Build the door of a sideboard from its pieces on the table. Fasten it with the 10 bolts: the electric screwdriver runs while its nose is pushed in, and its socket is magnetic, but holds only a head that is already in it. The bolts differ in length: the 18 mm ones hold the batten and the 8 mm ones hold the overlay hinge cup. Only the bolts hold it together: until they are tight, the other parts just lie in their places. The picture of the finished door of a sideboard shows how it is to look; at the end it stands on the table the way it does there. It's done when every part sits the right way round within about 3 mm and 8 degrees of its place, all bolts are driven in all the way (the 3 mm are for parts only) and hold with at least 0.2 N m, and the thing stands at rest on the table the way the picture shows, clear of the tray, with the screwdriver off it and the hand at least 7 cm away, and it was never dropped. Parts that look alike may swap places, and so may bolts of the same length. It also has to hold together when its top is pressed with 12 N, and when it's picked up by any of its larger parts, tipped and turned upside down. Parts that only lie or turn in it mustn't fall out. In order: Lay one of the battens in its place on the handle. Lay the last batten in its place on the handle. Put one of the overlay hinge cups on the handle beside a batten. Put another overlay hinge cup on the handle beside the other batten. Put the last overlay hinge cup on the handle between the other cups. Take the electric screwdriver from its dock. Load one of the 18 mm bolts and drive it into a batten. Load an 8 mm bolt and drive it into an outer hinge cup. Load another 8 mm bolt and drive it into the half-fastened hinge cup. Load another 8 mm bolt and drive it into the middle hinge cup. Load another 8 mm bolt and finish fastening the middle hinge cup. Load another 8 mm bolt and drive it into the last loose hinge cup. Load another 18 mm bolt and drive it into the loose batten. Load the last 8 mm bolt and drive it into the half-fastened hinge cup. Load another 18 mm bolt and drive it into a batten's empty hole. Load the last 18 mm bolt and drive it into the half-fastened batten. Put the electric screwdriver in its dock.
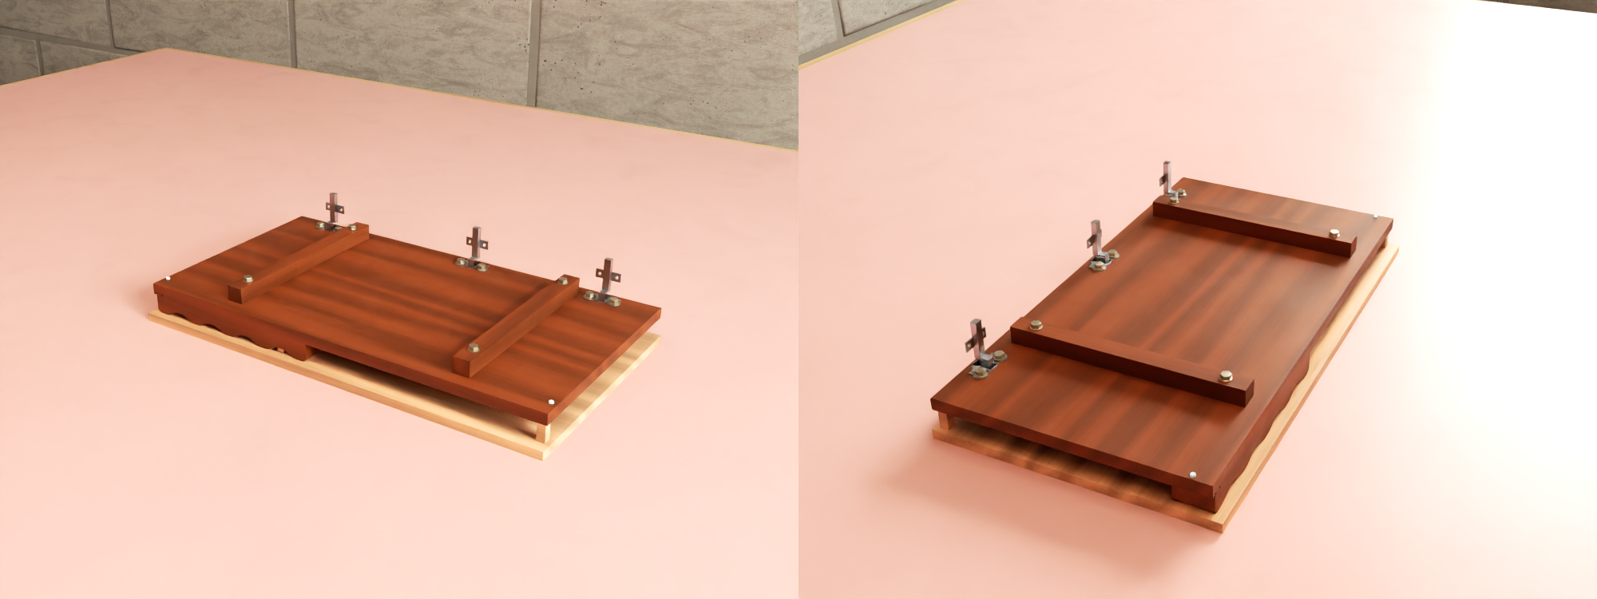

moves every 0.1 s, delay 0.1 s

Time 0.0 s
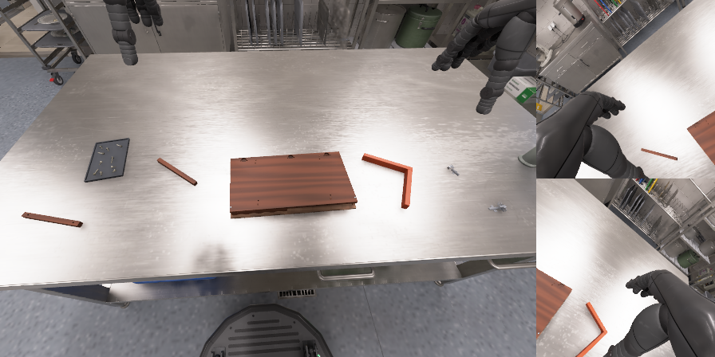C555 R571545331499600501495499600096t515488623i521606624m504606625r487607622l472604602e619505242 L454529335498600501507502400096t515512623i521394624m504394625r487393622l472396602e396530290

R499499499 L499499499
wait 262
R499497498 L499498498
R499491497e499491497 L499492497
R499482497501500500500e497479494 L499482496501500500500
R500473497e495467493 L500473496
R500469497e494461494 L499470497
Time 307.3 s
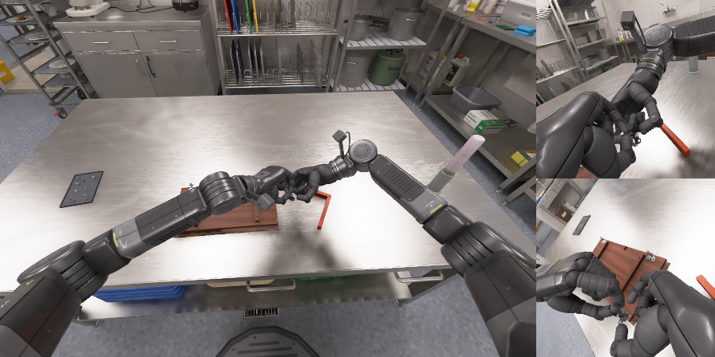C548 R512622341437536431443539572019t517523607i517571608m506544574r490540566l479539559e593596288 L512618343553584510456537418000t517463606i519448608m506455563r490457556l478459551e406602282

R519487517
R528486508500500501500
R537488491499500502500
R541490478e532493478 L498498501500499501500
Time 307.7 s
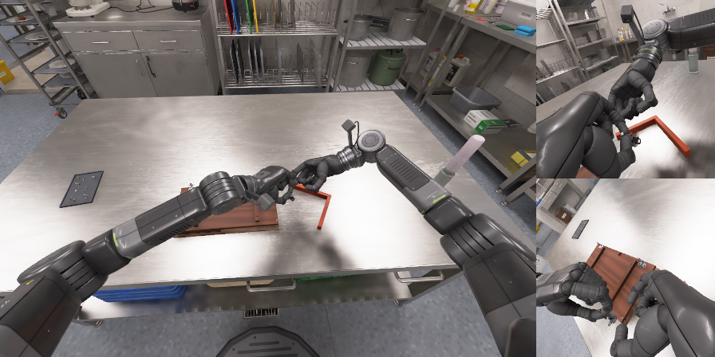C548 R519618346437536431443539572019t517523607i517571608m506544574r490540566l479539559e593593290 L512618343553584510456537418000t517463606i519448608m506455563r490457556l478459551e406602282

R539491475 L495496503499498503500t501497499
R533490477 L490494508497496505500
R527492479500499499500 L486494512495494507500
R521492482 L481494517494492509500i501504497
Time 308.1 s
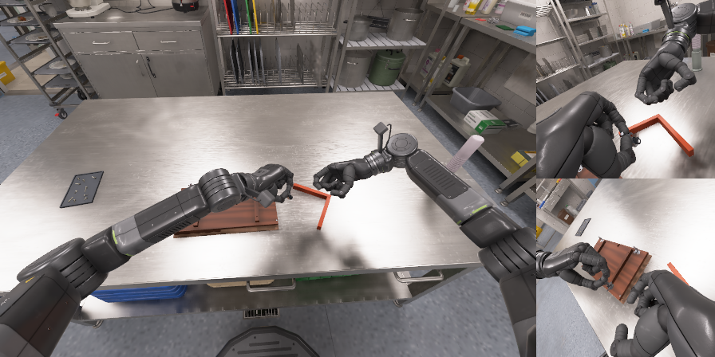C548 R534615338436534431443539572019t517523607i517571608m506544574r490540566l479539559e605590281 L510618345550586510457534416000t517463606i519448608m506455563r490457556l478459551e405601283

R517493485 L477495520493491510500m500500501r499500500
R513495489501500499500 L472497522492489511500
R509496493 L469498523492487512500
R505497496 L466501522492486513500
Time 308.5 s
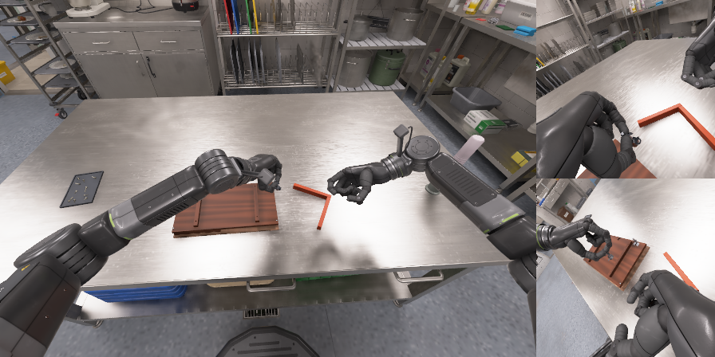C548 R542612332437535431443539572019t517523607i517571608m506544574r490540566l479539559e611588274 L501617352537593507464521409000t517463606i519448607m506455563r490457556l478459551e406595288

L465504521493486513500
L463507520493486512500
L462508519494485512500e500487508
L461510518494485511500
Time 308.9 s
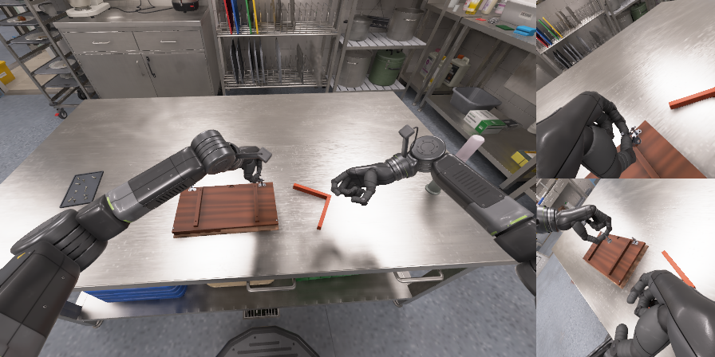C548 R544612331437536431443539572019t517523607i517571608m506544574r490540566l479539559e612587273 L487619361520598502480506402000t517463606i519448607m506455564r489457556l478459551e406590291

L462512517495485510500
L464514514496486509500
L468514511497487509500
L475517508497490507500
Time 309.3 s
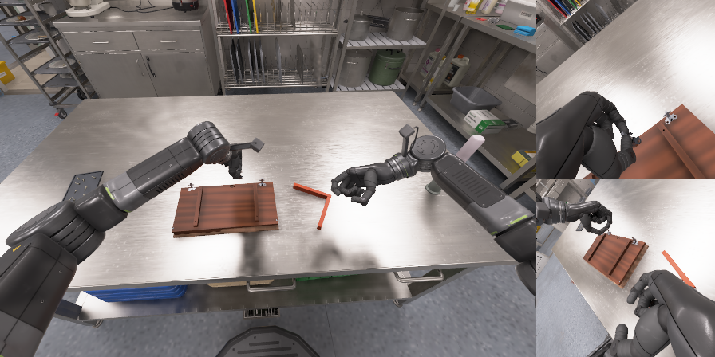C548 R544612331437536431443539572019t517523607i517571608m506544574r490540566l479539559e612587273 L472624368507600498500498400000t517463606i519448607m506455564r489457556l478459551e406587293

L482521506498493505500
L490523503499496503500t501496498
L495520501500498501500
L499514500
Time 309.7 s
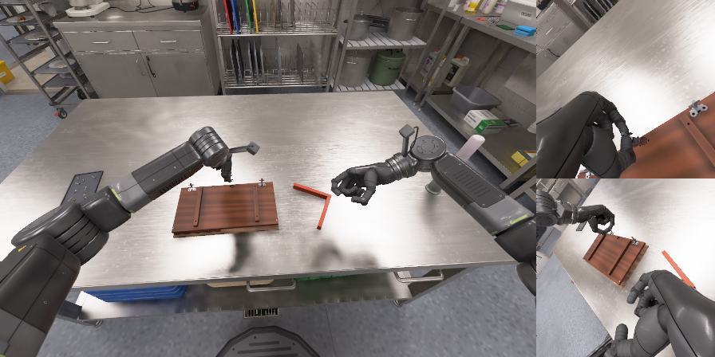C548 R544612331437536431443539572019t517523607i517571608m506544574r490540566l479539559e612587273 L464632371499600495511495401000t518463606i519448607m506455564r489457556l478459551e408588293

L499510499
L500505499
hold
hold
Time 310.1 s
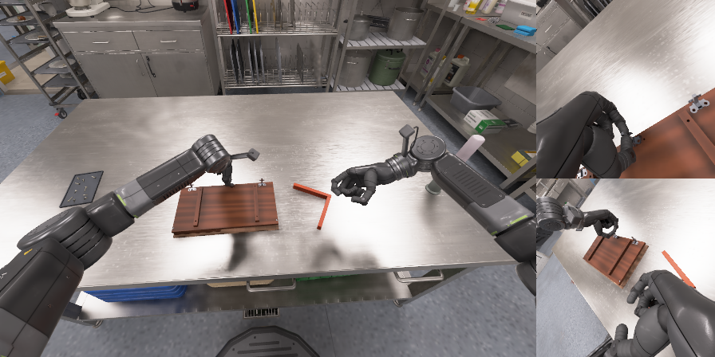C548 R544612331437536431443539572019t517523607i517571608m506544574r490540566l479539559e612587273 L464637371500600495512495401000t518463606i519448607m506455564r489457556l478459551e408590292

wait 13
Li500504498
hold
hold
Li501504498
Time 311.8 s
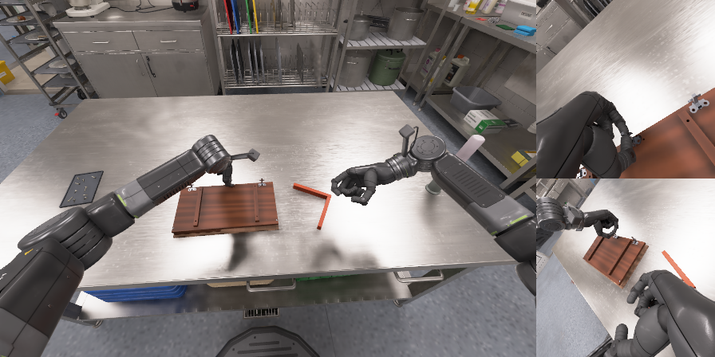C548 R544612331437536431443539572019t517523607i517571608m506544574r490540566l479539559e612587273 L464637371500600495512495401000t518463606i519448608m506455564r489457556l478459551e408590292

hold
hold
hold
hold
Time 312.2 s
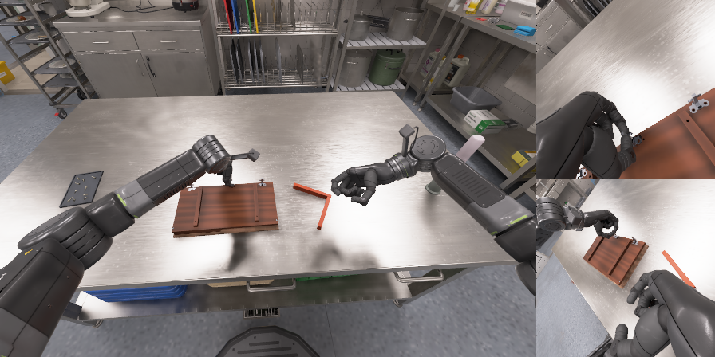C548 R544612331437536431443539572019t517523607i517571608m506544574r490540566l479539559e612587273 L464637371500600495512495401000t518463606i519448608m506455564r489457556l478459551e408590292

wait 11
L499499499500499500500
L500499499500498500500
L500499499500497501500
L501499499500496501500
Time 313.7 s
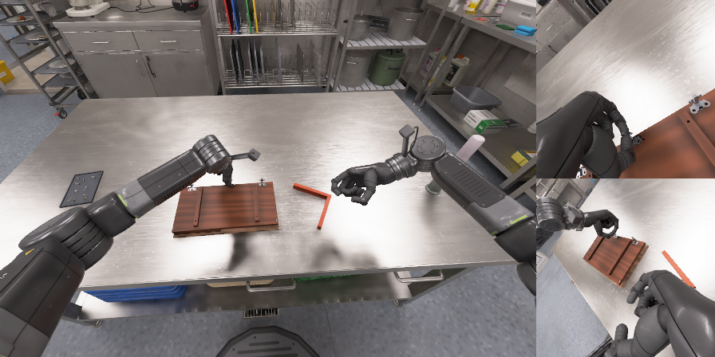C548 R544612331437536431443539572019t517523607i517571608m506544574r490540566l479539559e612587273 L464637371499600495513495401000t518463606i519448608m506455564r489457556l478459551e409590292

L501499499500495501500
L501499499500495501500
L500499499500495501500
L500500499500495501500
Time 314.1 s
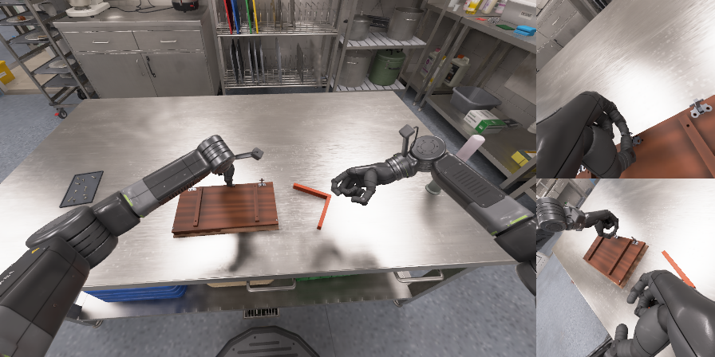C548 R544612331437536431443539572019t517523607i517571608m506544574r490540566l479539559e612587273 L464637371498600495521495402000t518463606i519448608m506455564r489457556l478459551e411590293

L500500499500496501500
L501501499
L500502499500499500500
L499503499500499500500
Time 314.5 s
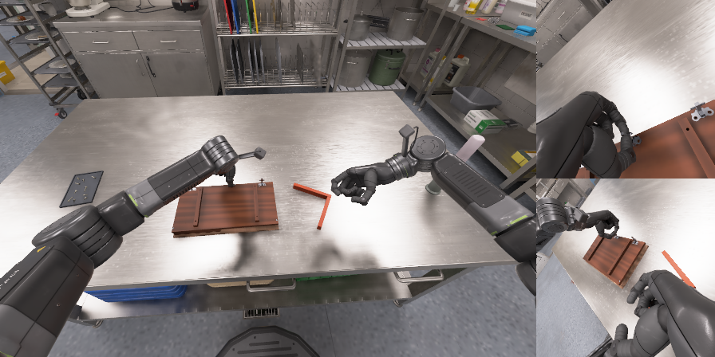C548 R544612331437536431443539572019t517523607i517571608m506544574r490540566l479539559e612587273 L464637371497600494524495403000t518463606i519448608m506455564r489457556l478459551e412591293

L499503499
L499502499
L499502499
L499501499
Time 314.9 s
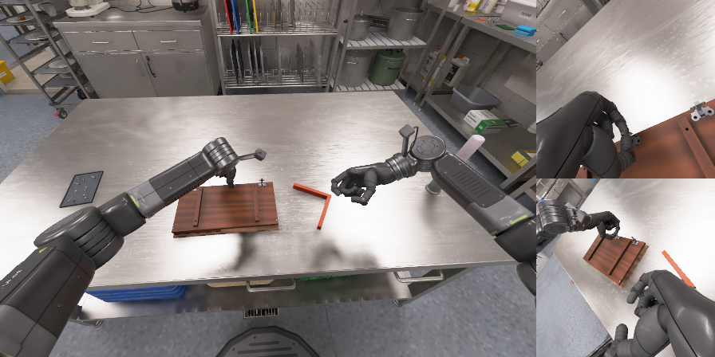C548 R544612331437536431443539572019t517523607i517571608m506544574r490540566l479539559e612587273 L464639371497600494525495403000t518462606i519448608m506455564r489457556l478459551e413591293

L499499499
L500498499
hold
hold
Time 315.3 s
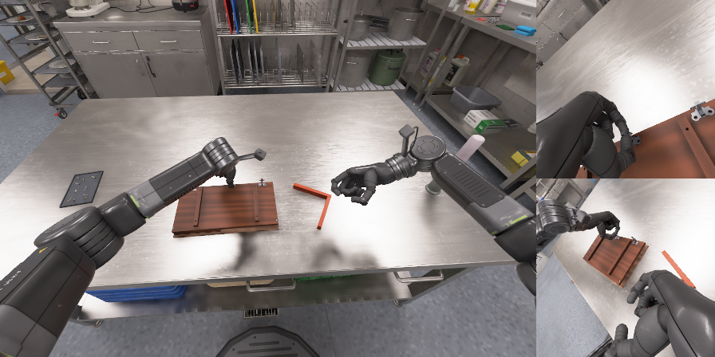C548 R544612331437536431443539572019t517523607i517571608m506544574r490540566l479539559e612587273 L464639371497600494525495403000t518463606i519448608m506455564r489457556l478459551e413591293

L499499499
hold
hold
hold
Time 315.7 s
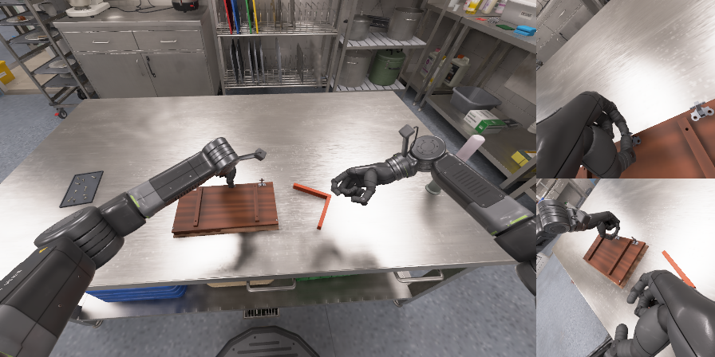C548 R544612331437536431443539572019t517523607i517571608m506544574r490540566l479539559e612587273 L464639371497600494525495403000t518463606i519448608m506455564r489457556l478459551e413591293

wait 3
L499499500500498500500
L498500501500495501500
L498500501500495501500
L499500501
